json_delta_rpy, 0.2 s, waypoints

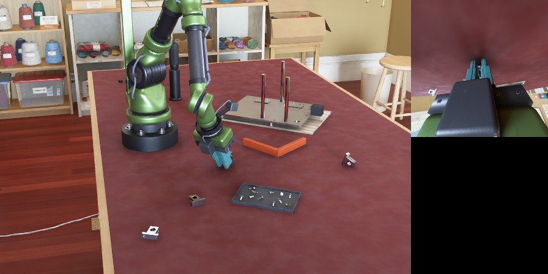R 169 -235 17, 35 32 -88, -66 75 1, 12. Camera -162 -1522 617, 20 91 -37, 98 -22 -1

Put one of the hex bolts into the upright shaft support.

{"arm": {"position": {"x": -0.4, "y": 0.9, "z": 3.0}}}
